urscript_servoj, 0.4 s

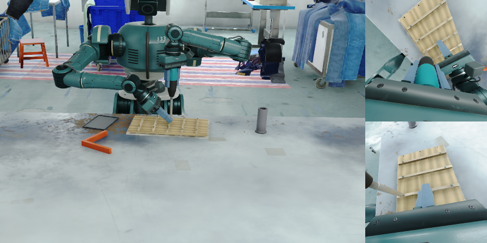R joints 75 24 -84 98 -94 45 -14, 450 99 40, 7 73 -68, 99 -10 0, 0. L joints 99 35 -76 111 -76 105 118, 384 107 172, 0 -1 -100, 63 -78 1, 38. Torso joints 240. Base. Camera 2244 73 705, -94 4 -35, 3 100 3
servoj([1.3012, 0.4113, -1.4716, 1.7131, -1.6325, 0.7913, -0.2523]) # right
rq_move(255) # right
servoj([1.7227, 0.6065, -1.3294, 1.9423, -1.3226, 1.8239, 2.0646]) # left
rq_move(168) # left
set_torso([0.240])
set_base([0.000, 0.000, 0.0000])

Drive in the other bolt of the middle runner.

servoj([1.2948, 0.4080, -1.4791, 1.7068, -1.6373, 0.7903, -0.2544]) # right
servoj([1.8412, 0.6344, -1.4366, 1.8387, -1.2703, 1.7897, 1.9349]) # left
rq_move(191) # left
set_torso([0.241])
